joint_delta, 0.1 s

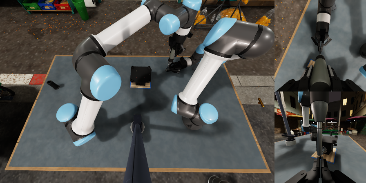R joints -23 30 112 59 45 5, 453 -258 107, -37 93 -8, 93 37 0, 2. L joints 49 37 47 85 90 -13, 443 -236 309, 1 -2 -100, -89 -47 0, 36. Camera -99 0 842, 43 0 -90, 1 -100 0

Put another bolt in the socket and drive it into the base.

R500494501506501508498 L500500495496501500491
